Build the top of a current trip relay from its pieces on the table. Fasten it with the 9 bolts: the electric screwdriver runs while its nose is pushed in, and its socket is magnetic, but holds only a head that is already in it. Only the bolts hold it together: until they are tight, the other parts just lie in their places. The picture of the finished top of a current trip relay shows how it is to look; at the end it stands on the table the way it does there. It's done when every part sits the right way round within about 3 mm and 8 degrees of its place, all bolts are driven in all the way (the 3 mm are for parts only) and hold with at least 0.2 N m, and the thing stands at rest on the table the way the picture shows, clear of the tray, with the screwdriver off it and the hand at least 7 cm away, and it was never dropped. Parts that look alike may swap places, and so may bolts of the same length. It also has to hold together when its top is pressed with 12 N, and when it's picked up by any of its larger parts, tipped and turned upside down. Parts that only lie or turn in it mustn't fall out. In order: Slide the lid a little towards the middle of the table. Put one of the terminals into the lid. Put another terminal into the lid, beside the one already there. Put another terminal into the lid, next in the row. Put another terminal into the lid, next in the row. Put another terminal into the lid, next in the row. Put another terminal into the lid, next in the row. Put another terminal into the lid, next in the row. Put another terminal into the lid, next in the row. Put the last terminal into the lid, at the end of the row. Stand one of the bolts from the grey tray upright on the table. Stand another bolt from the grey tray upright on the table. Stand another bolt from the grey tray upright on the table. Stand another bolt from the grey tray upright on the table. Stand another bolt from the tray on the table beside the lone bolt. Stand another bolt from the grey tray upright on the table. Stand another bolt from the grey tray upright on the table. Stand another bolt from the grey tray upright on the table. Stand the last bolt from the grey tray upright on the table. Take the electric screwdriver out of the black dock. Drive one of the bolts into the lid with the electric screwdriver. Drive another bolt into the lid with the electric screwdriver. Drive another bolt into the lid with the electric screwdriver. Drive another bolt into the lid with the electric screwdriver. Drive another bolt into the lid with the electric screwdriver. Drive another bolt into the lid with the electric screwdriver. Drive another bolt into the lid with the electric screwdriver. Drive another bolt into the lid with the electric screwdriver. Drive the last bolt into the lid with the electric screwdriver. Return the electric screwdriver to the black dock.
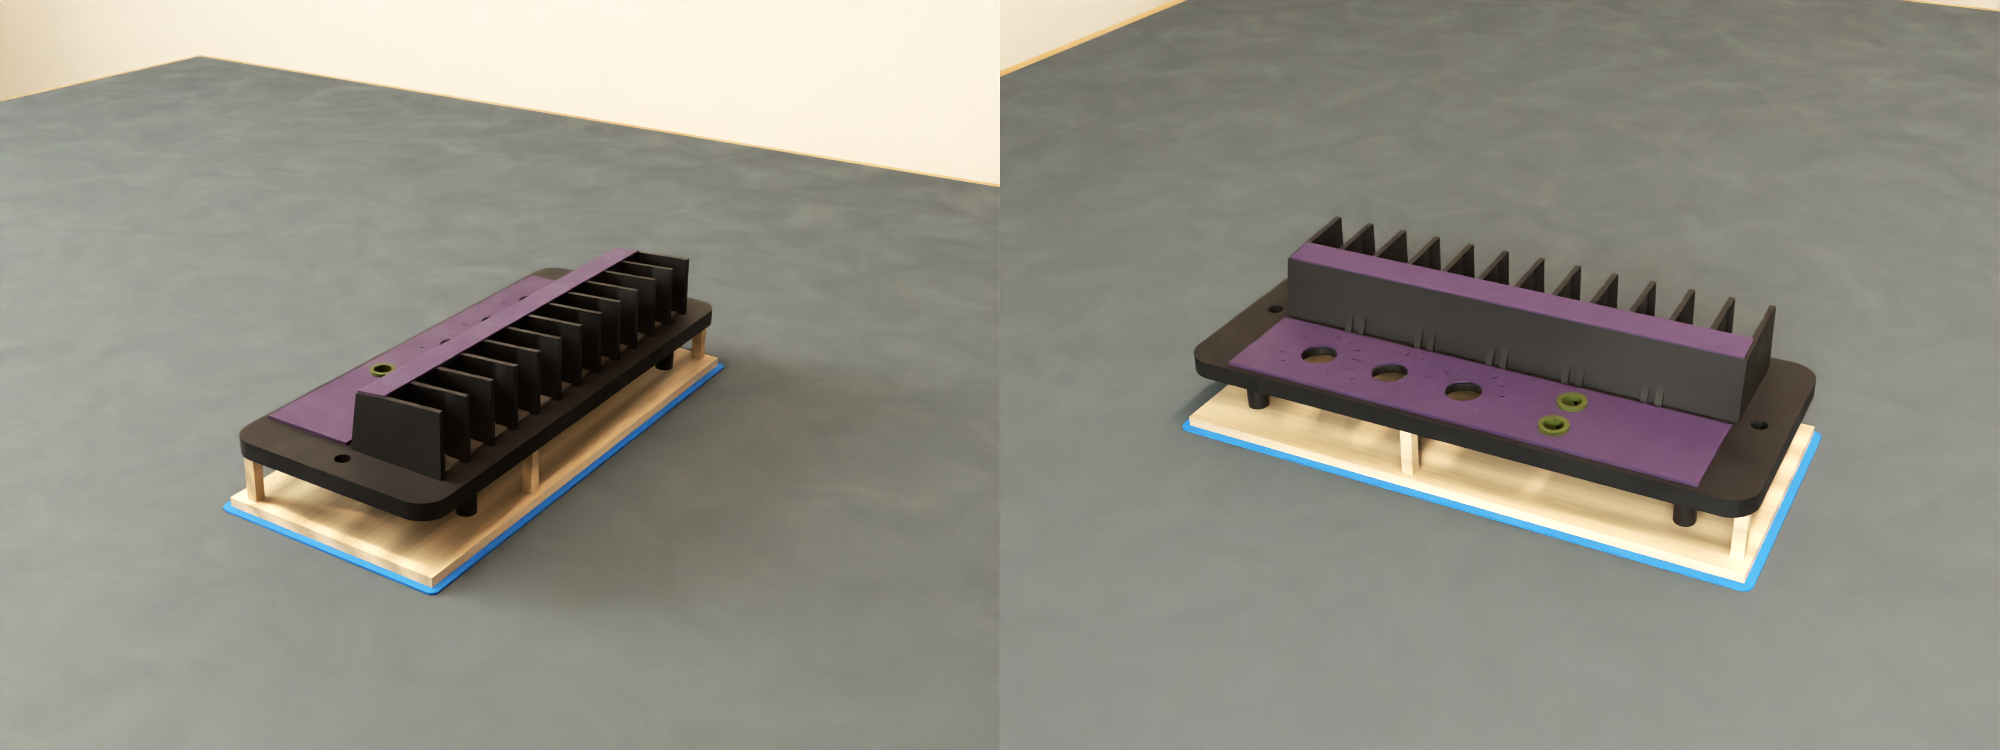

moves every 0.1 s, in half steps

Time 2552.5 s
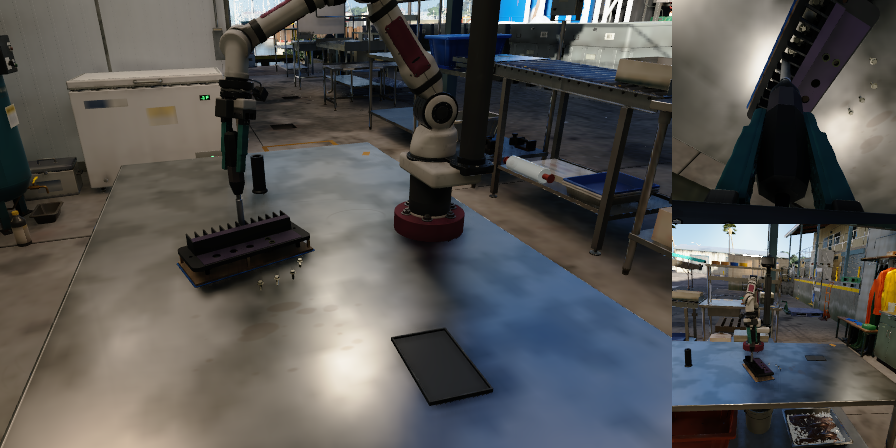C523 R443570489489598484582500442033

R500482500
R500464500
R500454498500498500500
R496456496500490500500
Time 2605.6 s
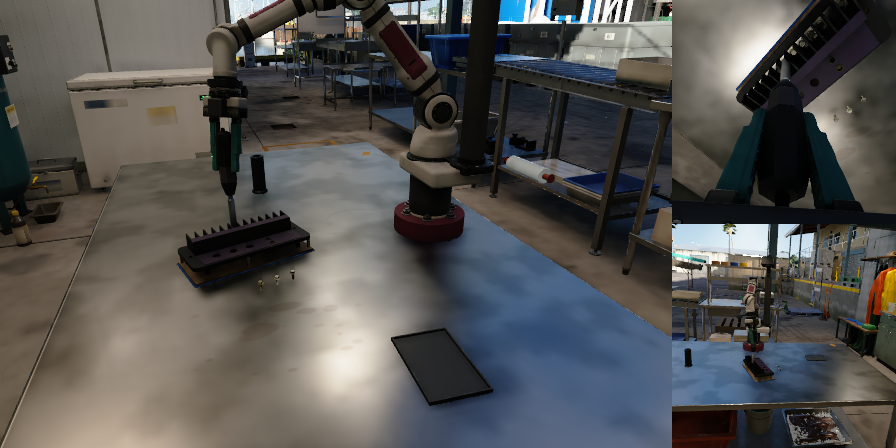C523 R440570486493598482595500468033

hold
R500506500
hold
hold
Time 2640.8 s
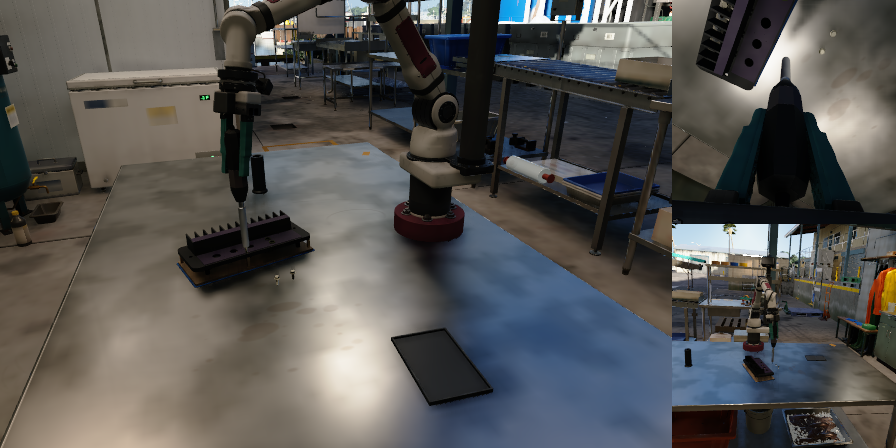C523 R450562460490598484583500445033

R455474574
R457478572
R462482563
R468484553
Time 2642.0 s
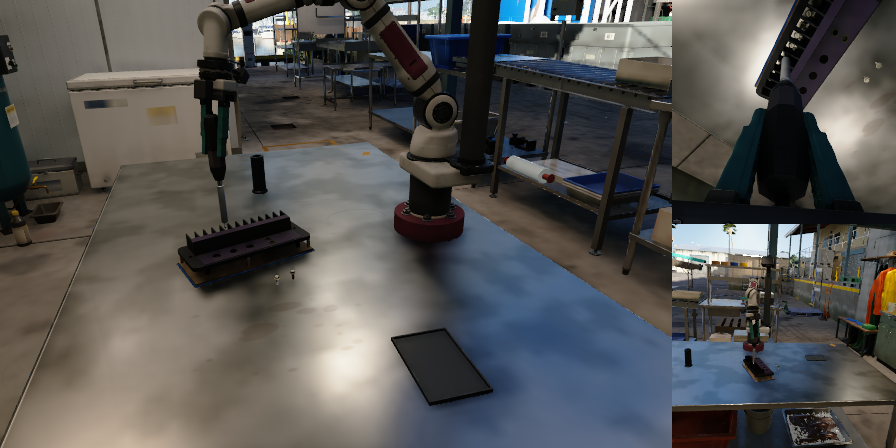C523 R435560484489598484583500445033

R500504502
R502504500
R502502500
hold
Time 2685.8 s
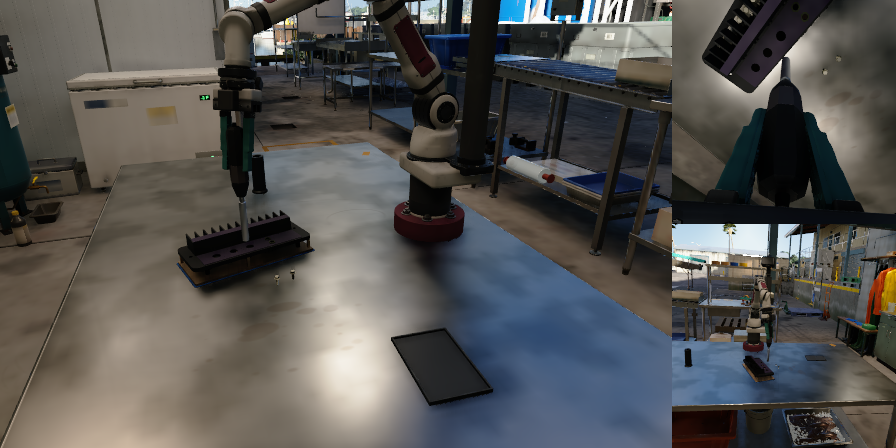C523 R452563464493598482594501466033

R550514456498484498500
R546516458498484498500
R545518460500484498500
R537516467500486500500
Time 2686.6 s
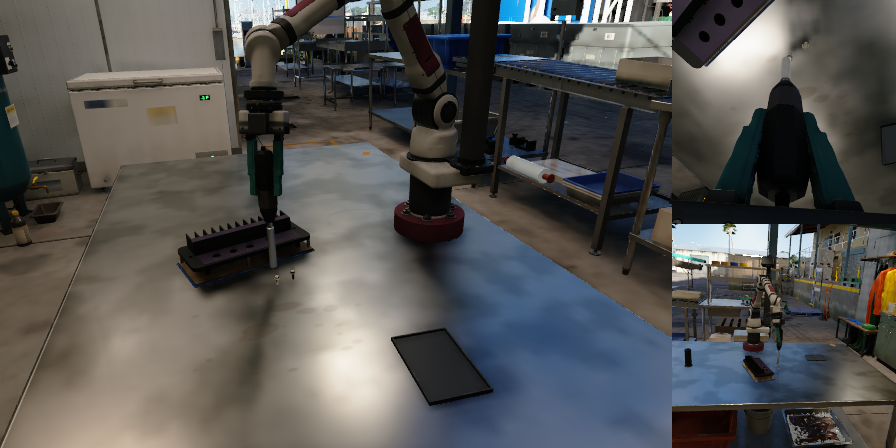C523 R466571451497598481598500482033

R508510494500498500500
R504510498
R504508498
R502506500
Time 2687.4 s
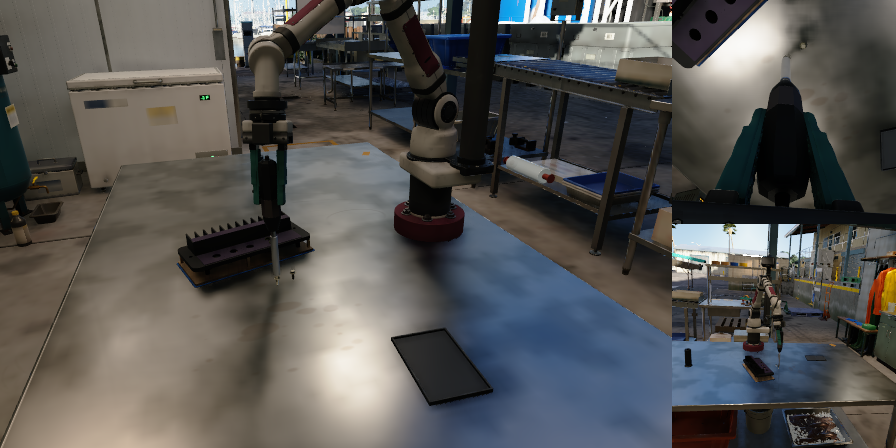C523 R467575450497598481599500483033

R500500502
hold
R500500500
hold
hold
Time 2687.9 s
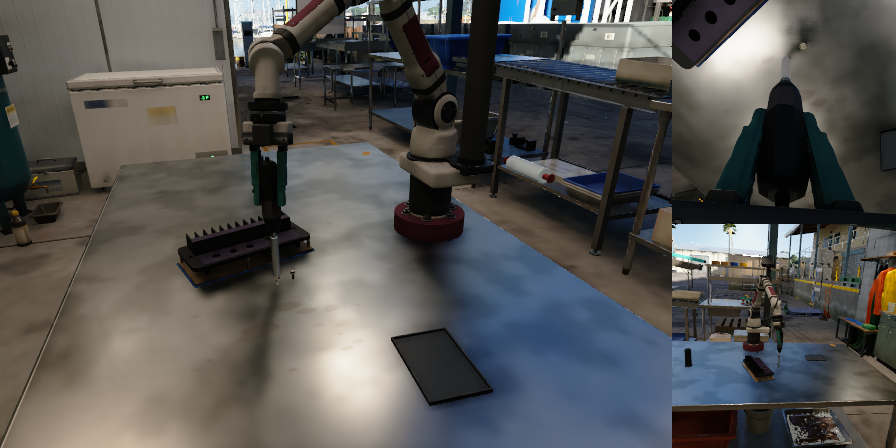C523 R467575450497598481599500483033

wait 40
R498496498
hold
R500498498
hold
hold
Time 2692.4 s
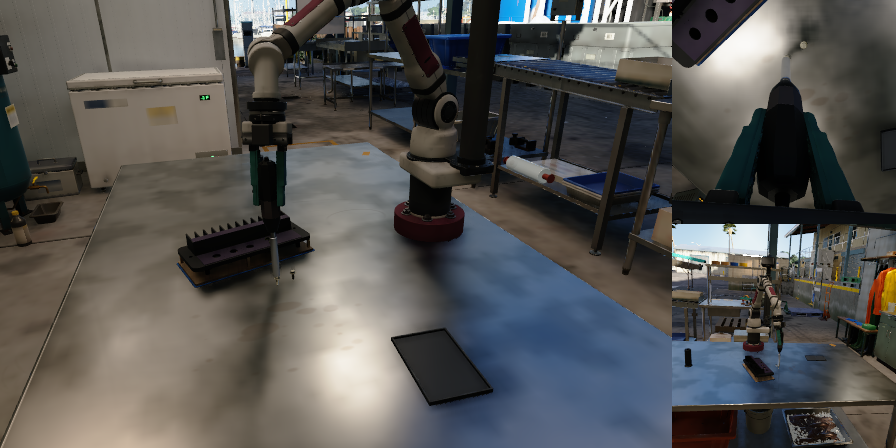C523 R467575450497598481599500483033

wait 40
R500500502
R500502502
R500502500
hold
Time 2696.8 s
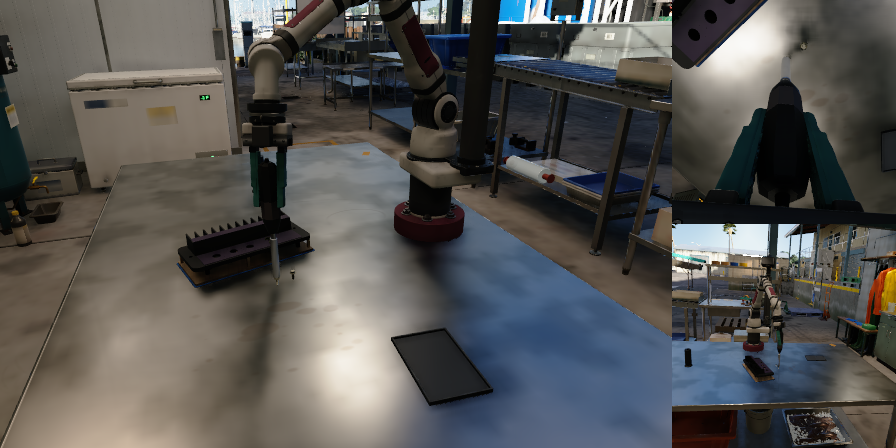C523 R467576450497598481599500483033

R500500498
R500502500
hold
hold
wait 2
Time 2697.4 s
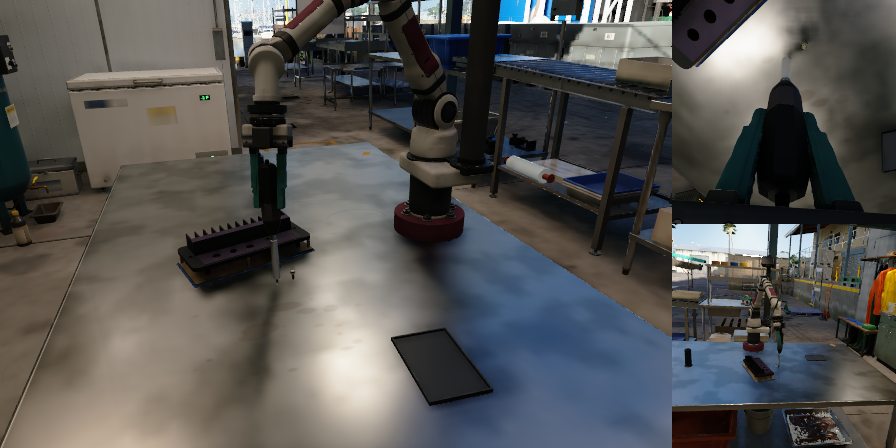C523 R467577450497598481599500483033

hold
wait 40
R500496500
R500492500
R500484500
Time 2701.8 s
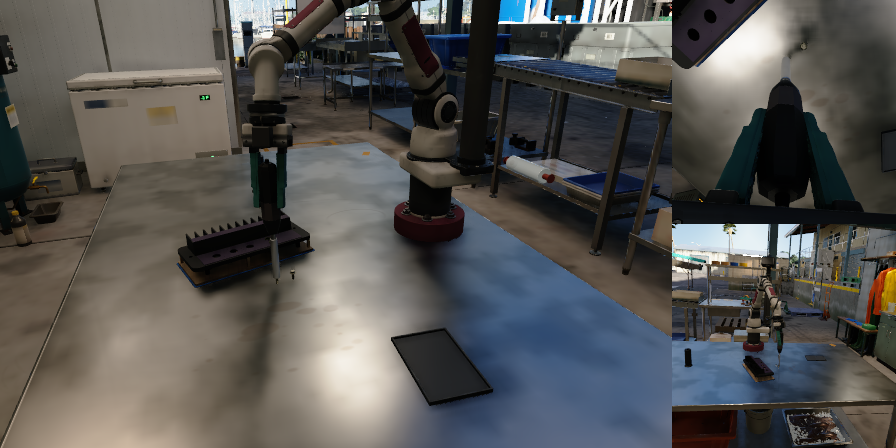C523 R467576450497598481599500483033

R498474502
R492466506
R477464515
R463466525
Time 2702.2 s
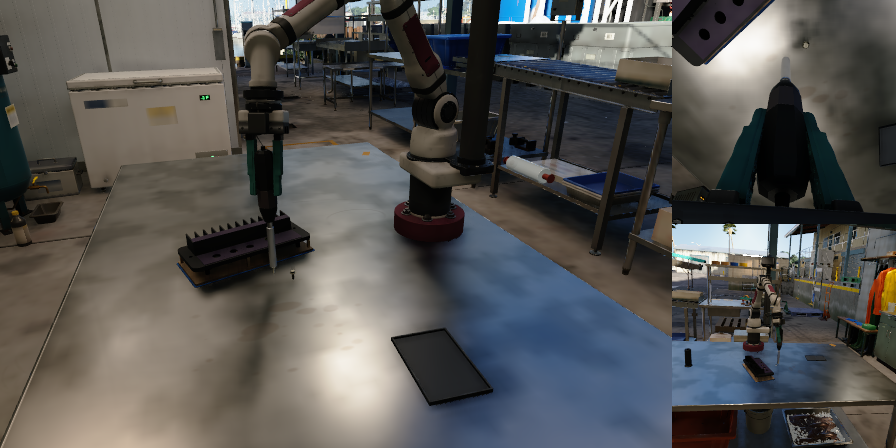C523 R466571451497598481599500483032

R449468538
R442472548
R436472557
R434470559
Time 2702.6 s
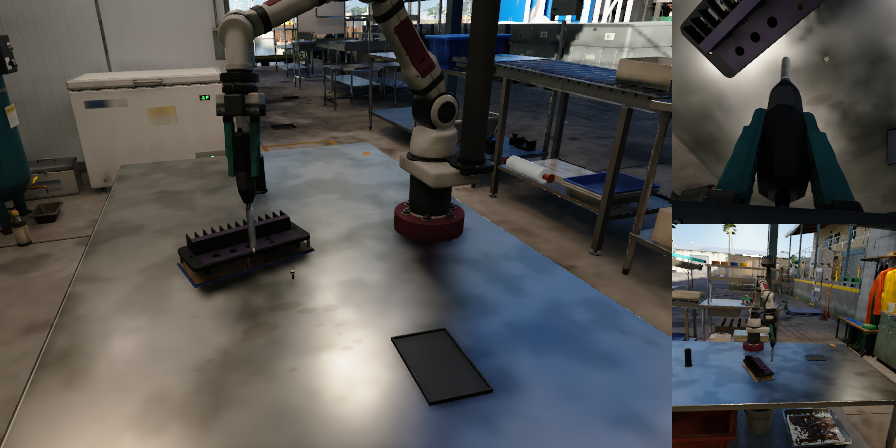C523 R453564461498598480599499484033

R436470558
R438474556
R446478550
R454482544
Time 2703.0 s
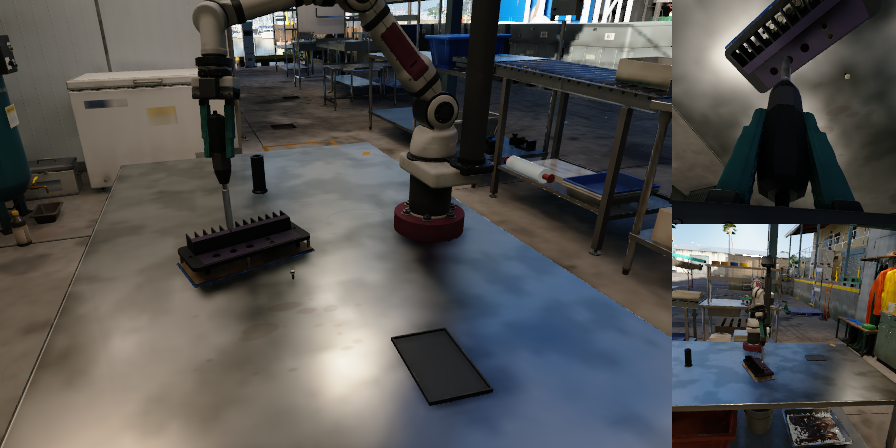C523 R440558473498598481599499484033

R463488537
R471494533500500502500
R479504525
R485510515
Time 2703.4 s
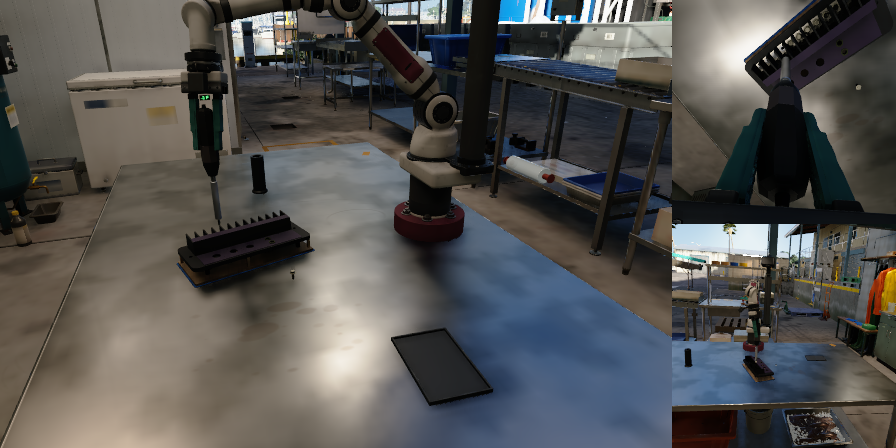C523 R433557480497598480599500484033

R492514508
R496512504
R498510500
R500510500
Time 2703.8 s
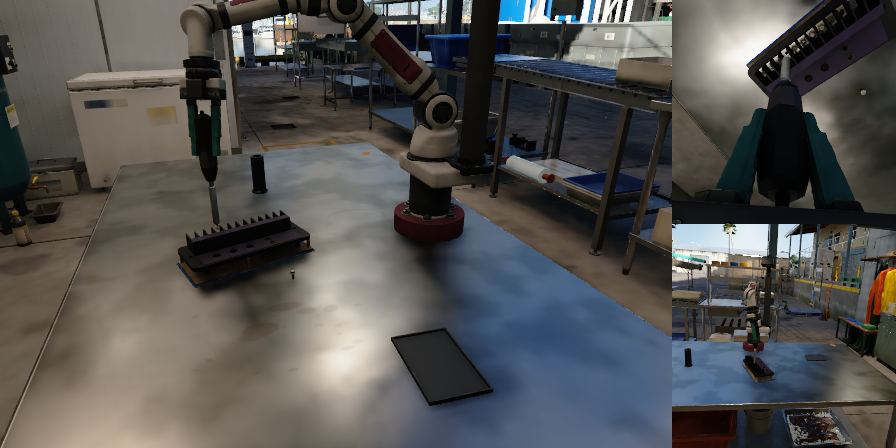C523 R432560482497598480599500483033

R500508500
R500504502
hold
R500500500
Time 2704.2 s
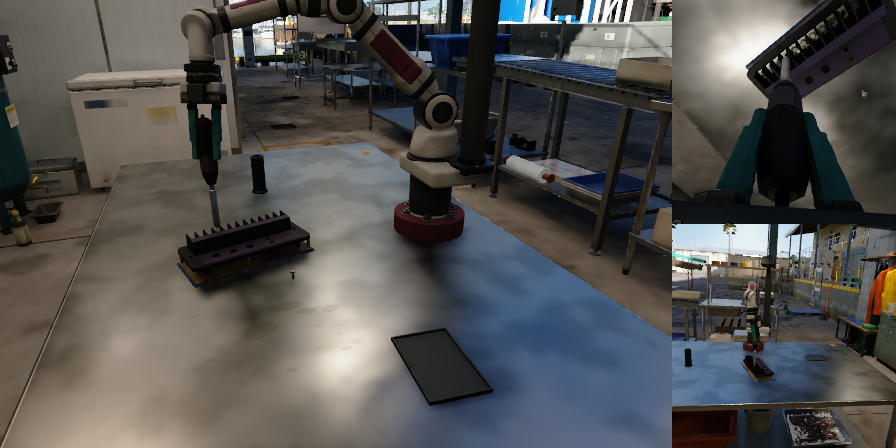C523 R432562482497598481599500484033

hold
hold
hold
hold
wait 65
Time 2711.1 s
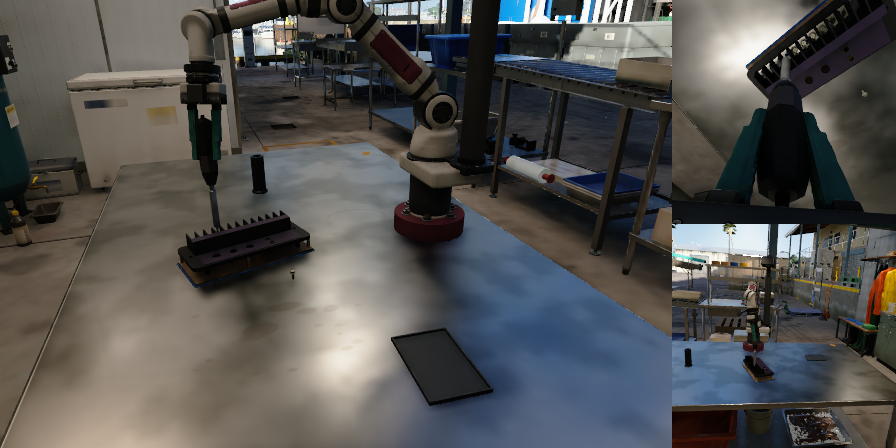C523 R432562482497598480599500484033

hold
hold
hold
hold
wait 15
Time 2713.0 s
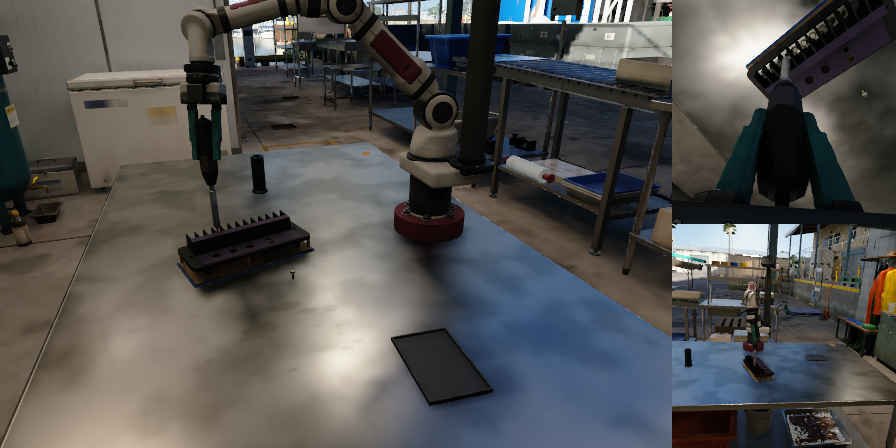C523 R432562482497598480599500484033

hold
hold
hold
hold
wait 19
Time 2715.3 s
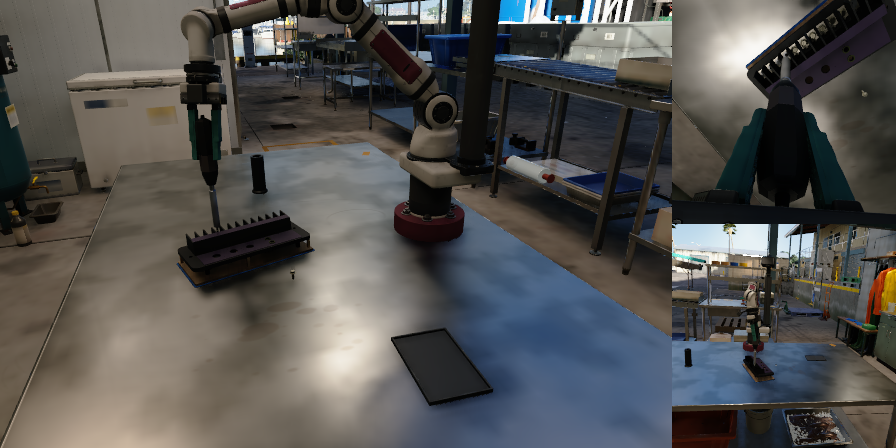C523 R432562482497598480599500484033

hold
hold
hold
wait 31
R502500500
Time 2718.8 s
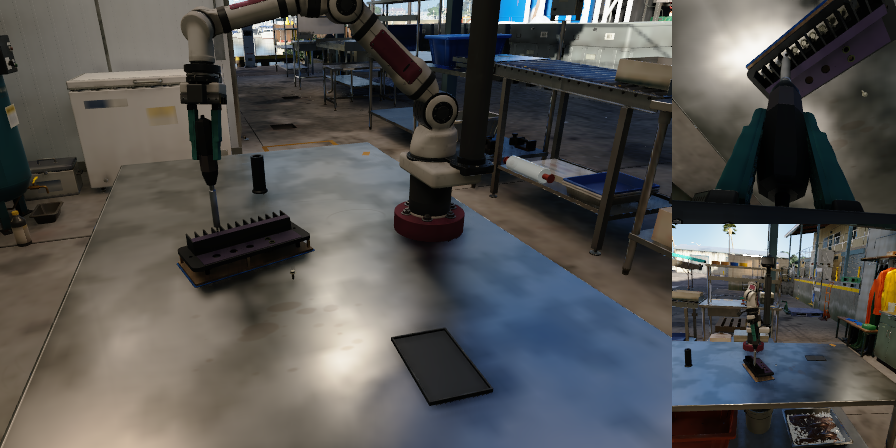C523 R432562482497598480599500484033

R502504500
R500508500
R500510500
R500510500
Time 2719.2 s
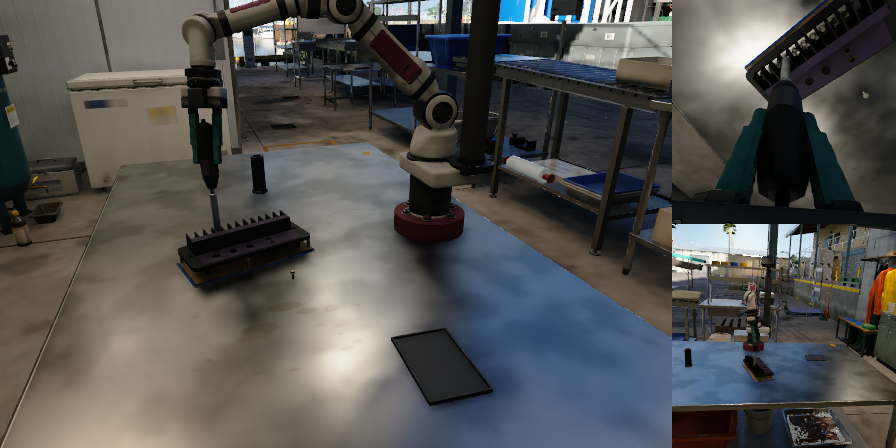C523 R432564482497598480599500484033

R500508500
R502508500
R502508500
R500506502
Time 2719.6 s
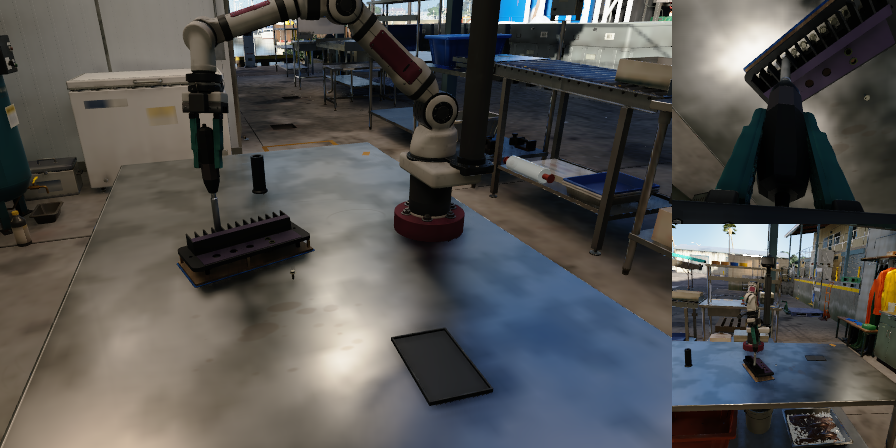C523 R432567482497598481599500483033

R498504502
R500502500
R500502498
R500502498
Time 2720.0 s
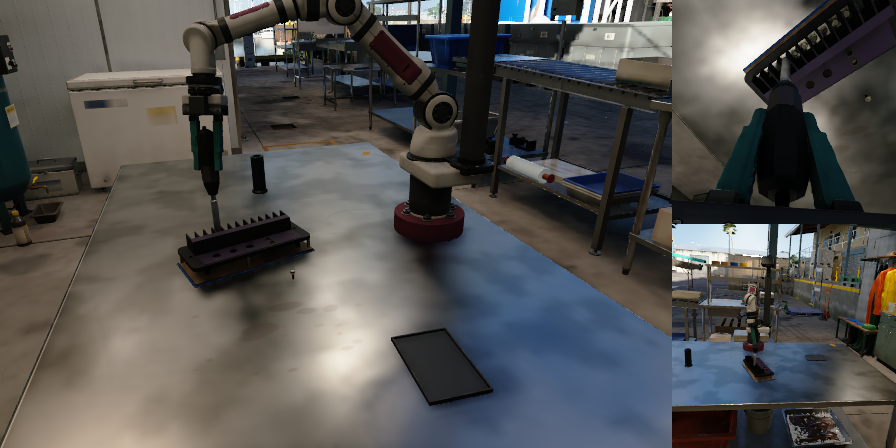C523 R432568481497598481599500483033

R500502500
R500502500
R500502500
R500502500
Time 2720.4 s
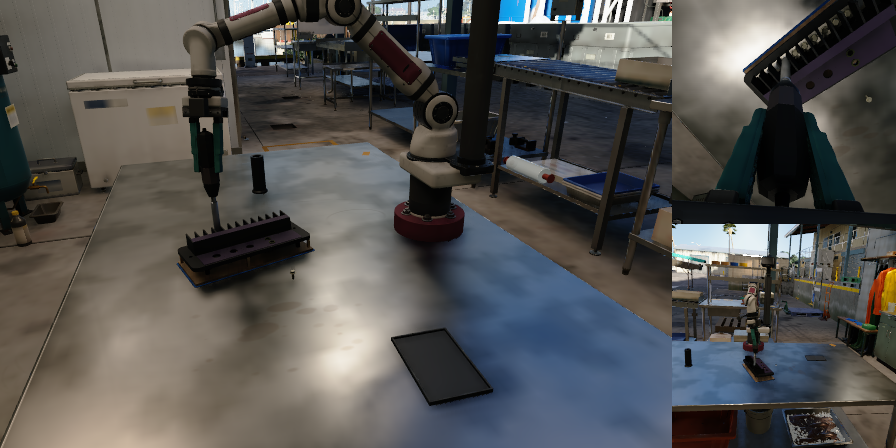C523 R432569481497598480599500483033

R500502500
hold
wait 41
R500500500
R500504500
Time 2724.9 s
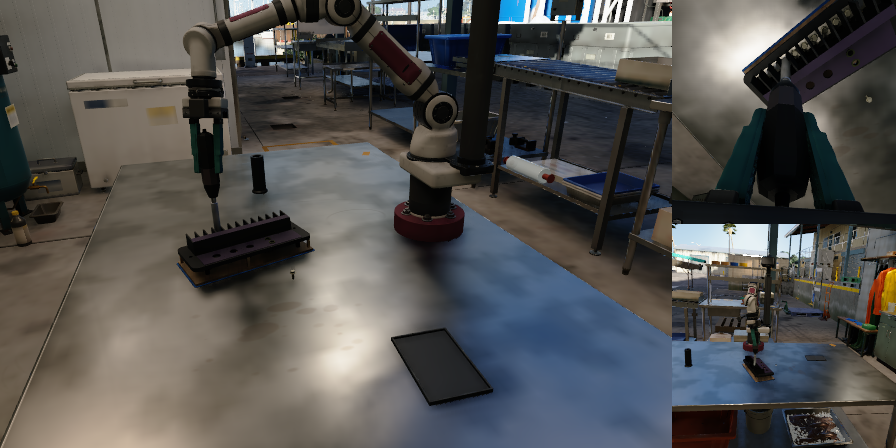C523 R432569481497598480599500483033

R500506500
R500510500
hold
hold
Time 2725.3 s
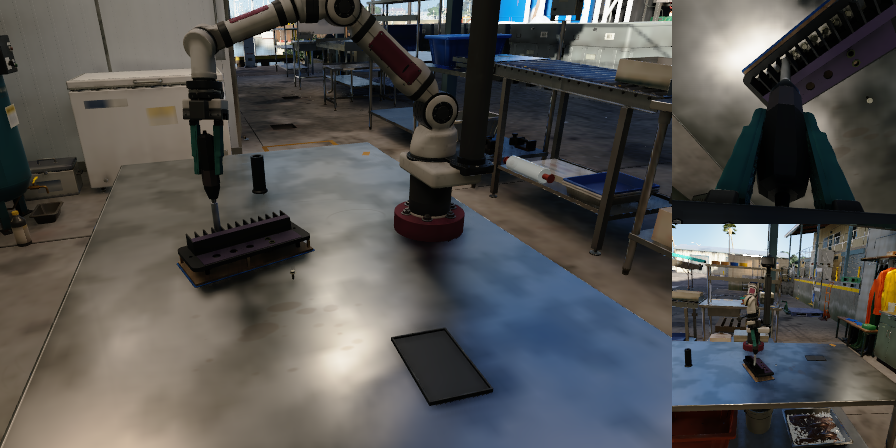C523 R432570481497598480599500484033

hold
R500506500
hold
R500506500
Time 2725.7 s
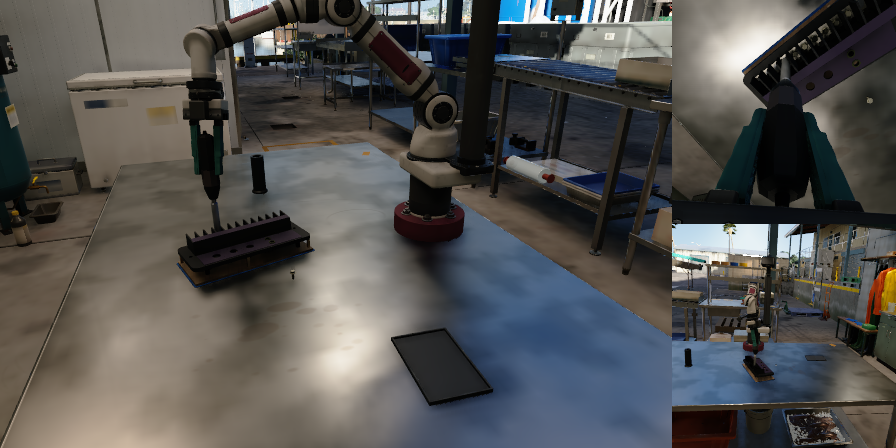C523 R432570481497598480599500484033

hold
R500506500
R500506500
hold
